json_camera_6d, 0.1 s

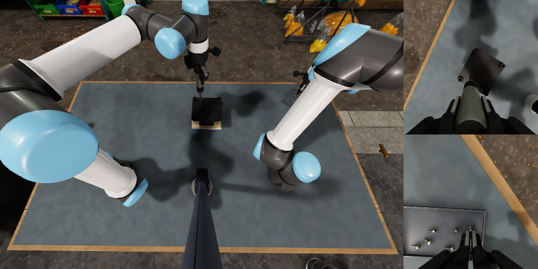R 639 -284 1034, 0 43 90, 61 -71 34, 2. L -10 -255 707, 3 42 91, 46 80 -38, 36. Camera 842, 0 -43 -90
{"right": {"position": [0.639, -0.284, 1.034], "rotation": [-0.789, -0.556, 0.263, 0.615, -0.712, 0.340], "gripper": 0.002}, "left": {"position": [-0.010, -0.255, 0.707], "rotation": [0.887, -0.429, 0.169, 0.461, 0.802, -0.381], "gripper": 0.036}}

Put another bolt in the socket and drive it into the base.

{"right": {"position": [0.639, -0.284, 1.034], "rotation": [-0.789, -0.556, 0.263, 0.615, -0.712, 0.340], "gripper": 0.000}, "left": {"position": [-0.010, -0.256, 0.705], "rotation": [0.887, -0.429, 0.169, 0.461, 0.802, -0.381], "gripper": 0.027}}
